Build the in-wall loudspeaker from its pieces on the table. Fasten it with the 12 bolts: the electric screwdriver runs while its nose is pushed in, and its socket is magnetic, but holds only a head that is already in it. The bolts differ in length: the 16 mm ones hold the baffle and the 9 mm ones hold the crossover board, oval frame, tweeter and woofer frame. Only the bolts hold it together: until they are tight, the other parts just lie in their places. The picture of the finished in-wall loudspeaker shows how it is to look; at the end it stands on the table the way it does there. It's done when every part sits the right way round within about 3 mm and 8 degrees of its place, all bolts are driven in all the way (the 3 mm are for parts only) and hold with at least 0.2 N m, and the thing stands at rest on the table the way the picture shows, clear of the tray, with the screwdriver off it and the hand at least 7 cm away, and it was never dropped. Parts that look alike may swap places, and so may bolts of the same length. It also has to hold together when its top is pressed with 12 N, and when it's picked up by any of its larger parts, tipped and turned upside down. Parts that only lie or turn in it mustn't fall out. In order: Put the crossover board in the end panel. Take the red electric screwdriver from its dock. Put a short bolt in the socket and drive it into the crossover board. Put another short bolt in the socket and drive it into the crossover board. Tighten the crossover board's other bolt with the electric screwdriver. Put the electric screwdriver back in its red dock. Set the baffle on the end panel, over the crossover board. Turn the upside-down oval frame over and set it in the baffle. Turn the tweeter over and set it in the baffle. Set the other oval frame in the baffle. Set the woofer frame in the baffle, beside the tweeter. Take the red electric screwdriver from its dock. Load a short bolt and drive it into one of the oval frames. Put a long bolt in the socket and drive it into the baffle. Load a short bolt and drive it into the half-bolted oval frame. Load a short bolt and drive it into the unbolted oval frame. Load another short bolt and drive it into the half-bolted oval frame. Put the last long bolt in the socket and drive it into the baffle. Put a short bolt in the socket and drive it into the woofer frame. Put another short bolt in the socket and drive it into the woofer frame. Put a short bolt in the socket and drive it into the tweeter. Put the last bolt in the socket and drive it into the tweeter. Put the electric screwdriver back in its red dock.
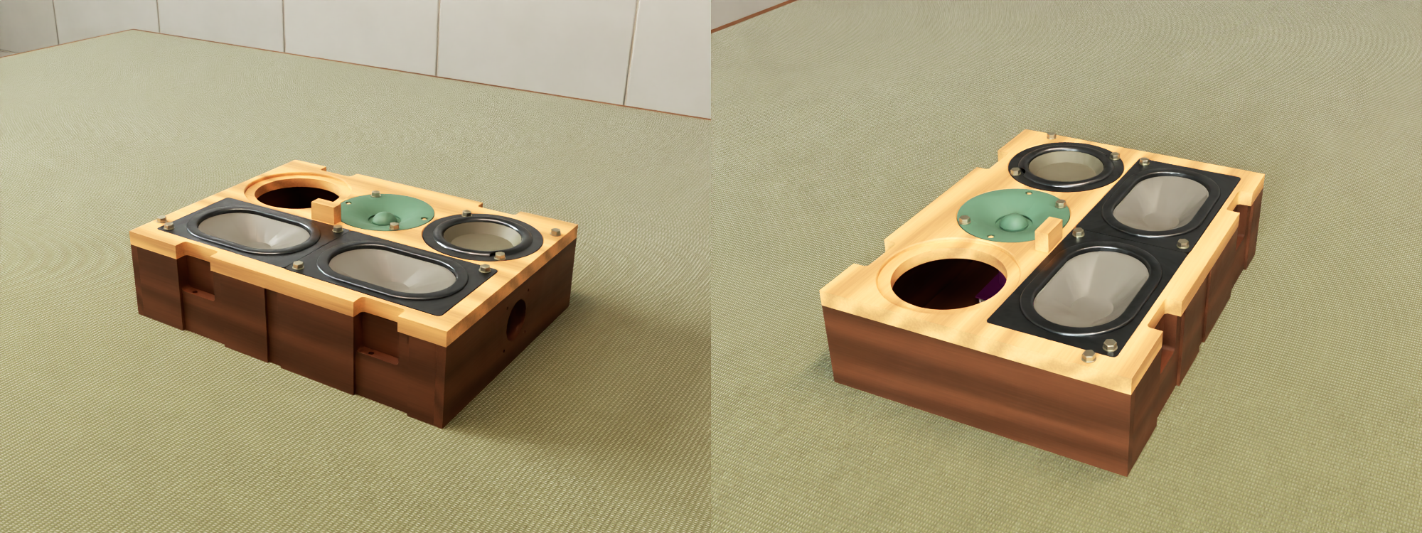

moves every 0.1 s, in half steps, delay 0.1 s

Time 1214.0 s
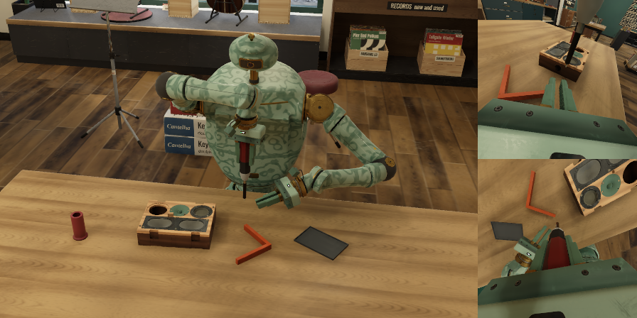C530 R503711605500600501408500538032e444662644 L517748604408530476474498597010e632741652

R402502515 L572482496512500455500
R402500515 L578480497514500451500
R402496515 L581478496515500449500
R402494515 L580476498516500447500
R401496514 L578476497516502447500
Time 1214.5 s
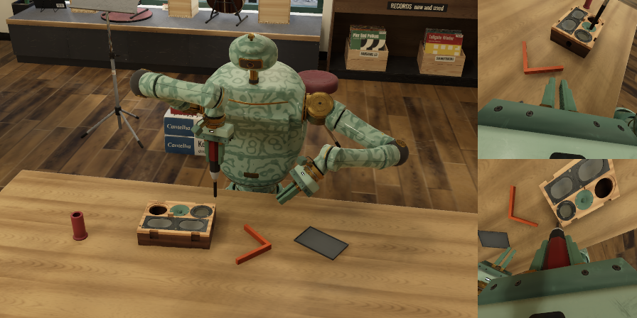C530 R479712608501600501408500538032e422663652 L535744603427565480473498596010e638723648

R402500515 L581474496516502447500
R404510516 L581476495516500447500
R413520516 L581476495514500446500
R429528511 L579474495513500448500
R449530507 L575472498514500451500
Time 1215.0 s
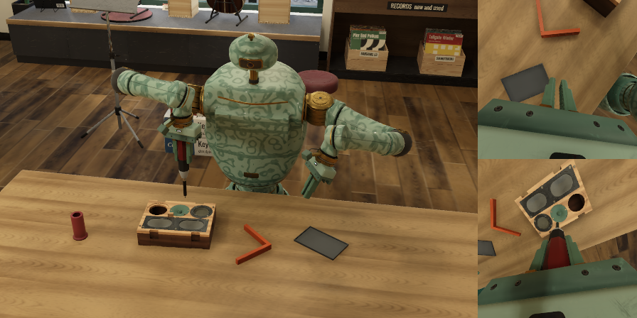C530 R452715612501600501408500538032e403667665 L558737602468594492472498596010e636707640

R472526506 L567476501513500457500
R489518503 L555478503509500464500
R499510502 L539484502507500474500
R499504502 L524490501504500484500
R499500502
